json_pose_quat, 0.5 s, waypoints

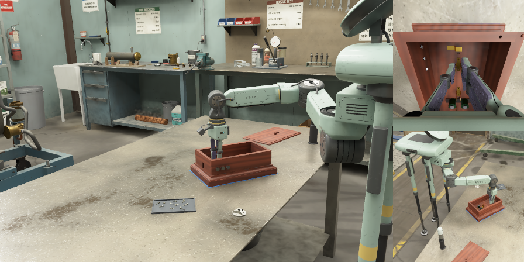R 731 -108 832, 0 0 -100, 84 -55 0, 13. Base. Camera -36 1133 1359, 55 -79 -27, -82 -57 -3
{"arm": {"position": [0.731, -0.108, 0.832], "rotation": [0.001, 0.880, 0.475, -0.002], "gripper": 0.013}, "base": [0.000, 0.000, 0.000]}

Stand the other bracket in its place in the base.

{"arm": {"position": [0.731, -0.108, 0.829], "rotation": [0.005, 0.880, 0.475, 0.000], "gripper": 0.000}}
